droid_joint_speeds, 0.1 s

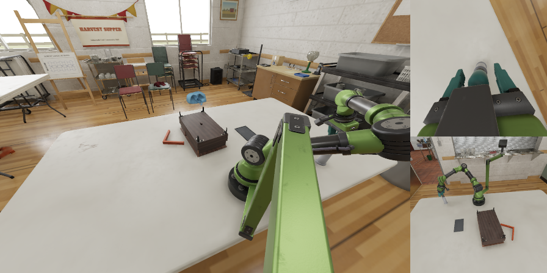R joints 15 -58 -87 109 127 -89 -84, -340 -304 154, -33 -17 -93, -45 89 0, 70. Camera 16 421 561, 33 -73 -60, -91 -41 0

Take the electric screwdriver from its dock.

[-0.01, 0.00, -0.01, -0.01, 0.00, 0.00, 0.00, 0.68]
